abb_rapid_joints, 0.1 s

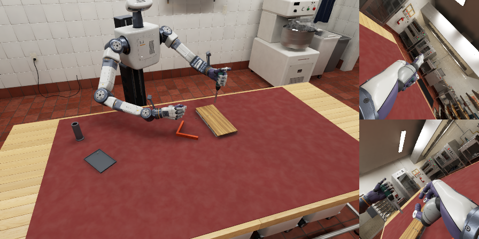R joints 29 40 -38 81 -4 24 127, 656 -165 152, 25 97 -1, 92 -23 33, 6, tips 18 32 107, 18 62 107, 6 43 74, -10 40 66, -21 39 60. L joints 54 16 -47 81 -7 -30 143, 767 -6 302, 54 -84 4, -84 -54 2, 0, tips 66 -95 79, 22 -45 77, 5 -42 76, -11 -39 75, -29 -45 76. Torso joints 630. Base. Camera 1376 -936 833, -57 57 -59, 71 70 0
T_ROB_R: MoveAbsJ [29.0,39.7,-37.7,80.6,-4.0,24.1,127.1], vmax, fine, tool0;
T_ROB_R: g_MoveTo 5.6;
T_ROB_R: Set_thumb [17.8,32.1,106.7];
T_ROB_R: Set_index [17.9,62.1,107.5];
T_ROB_R: Set_middle [6.4,43.2,73.7];
T_ROB_R: Set_ring [-9.7,40.2,65.8];
T_ROB_R: Set_little [-21.3,39.1,59.8];
T_ROB_L: MoveAbsJ [54.0,16.1,-47.5,81.3,-6.6,-29.8,143.2], vmax, fine, tool0;
T_ROB_L: g_MoveTo 0.0;
T_ROB_L: Set_thumb [66.1,-94.6,79.4];
T_ROB_L: Set_index [22.0,-44.6,77.0];
T_ROB_L: Set_middle [4.6,-41.6,75.8];
T_ROB_L: Set_ring [-11.2,-39.3,74.7];
T_ROB_L: Set_little [-28.7,-44.8,75.8];
Set_torso [630.4];
Set_base [0.0,0.0,0.0];

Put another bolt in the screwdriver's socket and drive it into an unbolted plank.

T_ROB_R: MoveAbsJ [28.9,39.7,-37.7,80.6,-4.0,24.0,127.1], vmax, fine, tool0;
T_ROB_R: g_MoveTo 5.2;
T_ROB_R: Set_thumb [17.9,32.2,106.7];
T_ROB_R: Set_index [17.9,61.9,107.4];
T_ROB_R: Set_middle [6.3,43.5,73.3];
T_ROB_R: Set_ring [-9.8,40.2,65.8];
T_ROB_R: Set_little [-21.2,39.1,59.8];
T_ROB_L: MoveAbsJ [54.0,16.1,-47.5,85.1,-8.7,-32.2,141.2], vmax, fine, tool0;
T_ROB_L: Set_thumb [64.0,-95.7,79.8];
T_ROB_L: Set_index [22.2,-44.8,73.2];
T_ROB_L: Set_middle [4.6,-42.6,71.1];
T_ROB_L: Set_ring [-11.2,-39.8,71.1];
T_ROB_L: Set_little [-28.7,-44.6,74.6];
